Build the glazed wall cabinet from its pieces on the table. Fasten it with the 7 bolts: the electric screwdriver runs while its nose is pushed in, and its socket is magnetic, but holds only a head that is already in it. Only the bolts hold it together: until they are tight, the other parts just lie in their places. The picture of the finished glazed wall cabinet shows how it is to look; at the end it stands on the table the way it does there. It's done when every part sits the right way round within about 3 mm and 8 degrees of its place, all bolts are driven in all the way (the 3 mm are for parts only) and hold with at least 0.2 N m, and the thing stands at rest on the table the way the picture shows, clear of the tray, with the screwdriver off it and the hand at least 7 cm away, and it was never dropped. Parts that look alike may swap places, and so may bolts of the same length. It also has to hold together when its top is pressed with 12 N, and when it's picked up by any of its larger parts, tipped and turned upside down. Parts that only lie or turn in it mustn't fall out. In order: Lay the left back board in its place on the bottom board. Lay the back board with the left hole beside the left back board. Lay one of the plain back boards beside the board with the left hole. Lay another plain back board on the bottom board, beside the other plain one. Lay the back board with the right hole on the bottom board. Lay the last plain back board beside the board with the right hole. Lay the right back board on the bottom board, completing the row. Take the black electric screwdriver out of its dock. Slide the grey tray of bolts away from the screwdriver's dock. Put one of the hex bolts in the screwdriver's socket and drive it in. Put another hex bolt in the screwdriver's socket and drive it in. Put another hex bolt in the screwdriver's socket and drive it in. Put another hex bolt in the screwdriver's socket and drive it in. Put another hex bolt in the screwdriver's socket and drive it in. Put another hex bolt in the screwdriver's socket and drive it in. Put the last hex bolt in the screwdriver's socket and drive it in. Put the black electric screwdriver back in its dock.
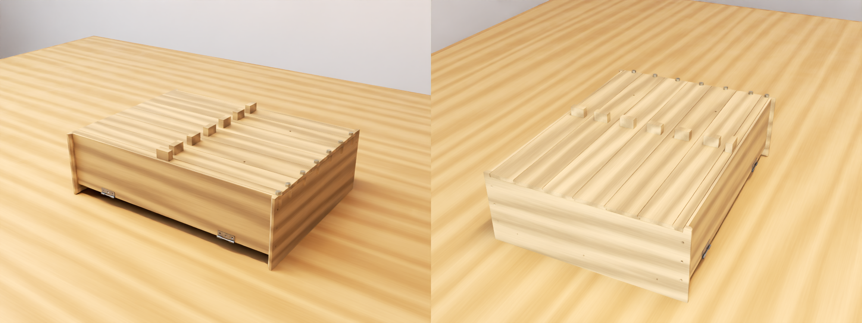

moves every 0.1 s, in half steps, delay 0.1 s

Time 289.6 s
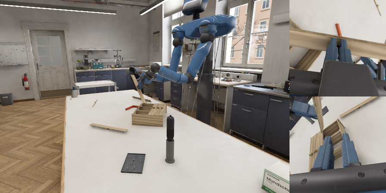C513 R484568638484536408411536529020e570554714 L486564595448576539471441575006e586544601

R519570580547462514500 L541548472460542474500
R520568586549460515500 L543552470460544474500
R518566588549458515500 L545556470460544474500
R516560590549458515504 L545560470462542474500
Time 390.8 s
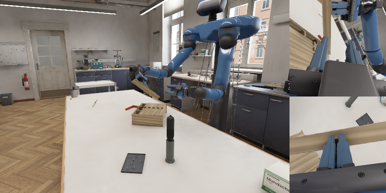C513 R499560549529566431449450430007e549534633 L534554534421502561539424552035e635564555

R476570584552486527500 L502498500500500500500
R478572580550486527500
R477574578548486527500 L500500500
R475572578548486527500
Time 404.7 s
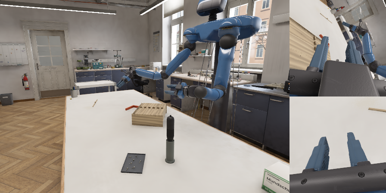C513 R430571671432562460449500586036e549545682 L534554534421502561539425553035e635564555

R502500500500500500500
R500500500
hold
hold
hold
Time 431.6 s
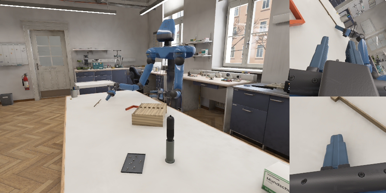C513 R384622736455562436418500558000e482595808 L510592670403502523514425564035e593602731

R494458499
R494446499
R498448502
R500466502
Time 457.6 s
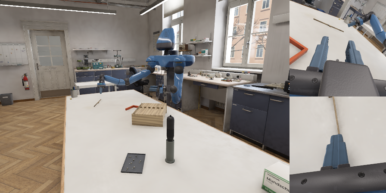C513 R364607753500576436400499500000e439583808 L510579670403497524523468592035e589627719

R498508500500498498500e486530497 Le491548473
Re490516497 Le494530479
hold
hold
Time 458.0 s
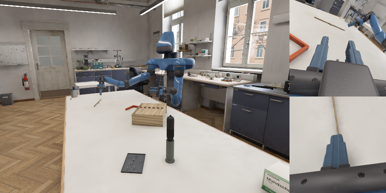C513 R363609752501576436400500499000e438587808 L510581670403497524523468592035e587633715

R502498502
hold
hold
hold
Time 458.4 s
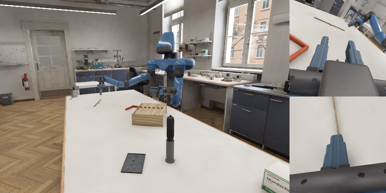C513 R363609753501576436400500499000e438586808 L510581670403497524523468592035e587633715

hold
hold
R500500500500500500514
R500500500500500500510
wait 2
R502498500500500500504
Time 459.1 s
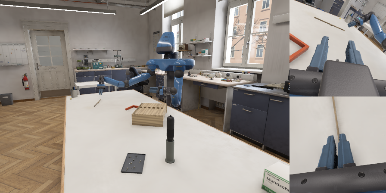C513 R363609753501577436400500499011e438586808 L510581670403497524523468592035e587633715

hold
hold
R500500500
hold
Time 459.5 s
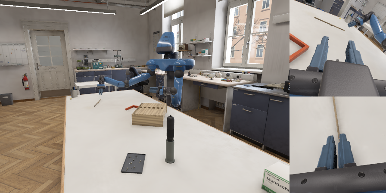C513 R364609753501577436400500499017e438587808 L510581670403497524523468592035e587633715

hold
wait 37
R500512496
R501528492
R501542488
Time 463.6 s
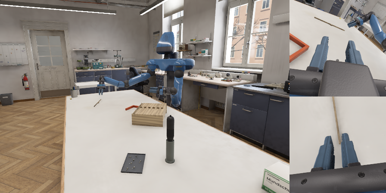C513 R364611752501577436400500499018e438587807 L510581670403497524523468592035e587633715

R499546486
R502538484
R502526484
R501518486
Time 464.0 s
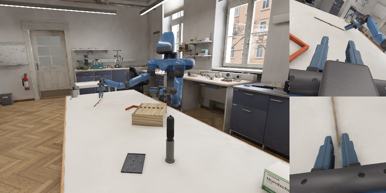C513 R364619749501576436400500499018e439589806 L510581670403497524523468592035e587633715

R501514488
R501508494
R500504498
R500500500500500500482
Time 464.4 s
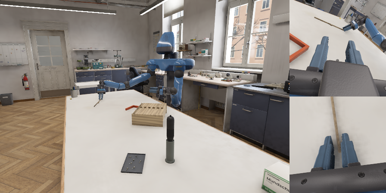C513 R364622747501576436400500499018e440589805 L510581670403497524523468592035e587633715

hold
hold
hold
hold
hold
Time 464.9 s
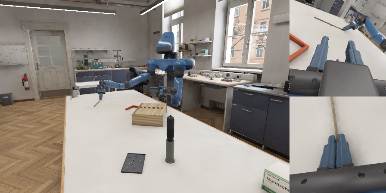C513 R364622747501576436400500499004e440589805 L510581670403497524523468592035e587633715

hold
R500484500
R500460500
R500446498
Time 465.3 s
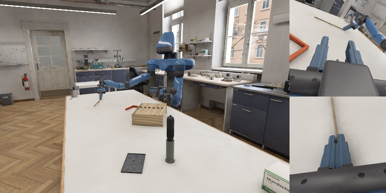C513 R364618747501577436400501499004e439588805 L510581670403497524523468592035e587633715

R502450498
R502466500
R500486500500498500500 L500500500
hold
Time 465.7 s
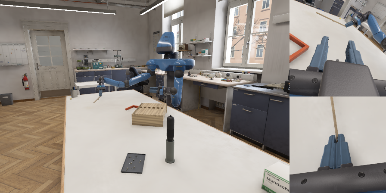C513 R364611746502577436400500498004e438585805 L510581670403497524523468592035e587633716

hold
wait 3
R500496500 L500496500
R500488500 L500488500e500488500
R500478500 L500478500e500478500
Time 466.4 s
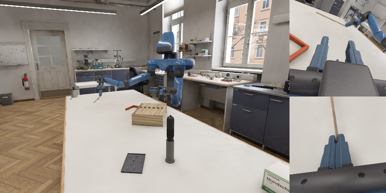C513 R364611746502577436400500498004e438584804 L510581670403497524523468592035e587632715

R502468500e500470500 L502470502e500470502
R502462502e500464500 L502462502e500462500
R500454500e500454500 L502454500e500452500
R500446500e500446500 L500446500e500444500
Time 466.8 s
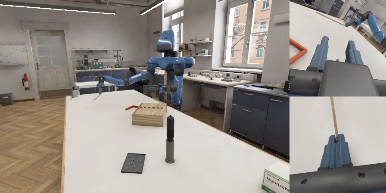C513 R364603746502577436400500498004e438576804 L510573670403497524523468592035e587624715

R500440500e502440500 L500440500e500438502
R502436500e502432500 L500436500e502430504
R502430500e504426500 L500432500e503420508
R502426500e506418503 L500428500e505410513
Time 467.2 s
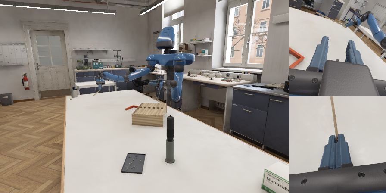C513 R364589746502577436400501497004e437564804 L510560670403497523523468592035e587613713

R502426502e508412503 L502424500e506400519
R502428502e512408503 L502424500e510392525
R502426502e514404503 L500426500e511384533
R504428500e518404504 L500428500e512378541
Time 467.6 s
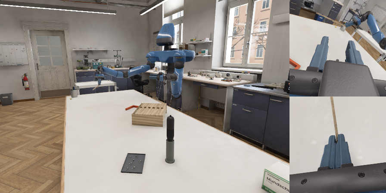C513 R363573746503577436400502497004e436549804 L511543670403497523523468592035e585600710

R504432500e520404506 L500432500e516374548
R504438500e522406506 L500436500e517372554
R504446502e524410506 L500442500e519372558
R504450502e526416506 L500448500e520374562
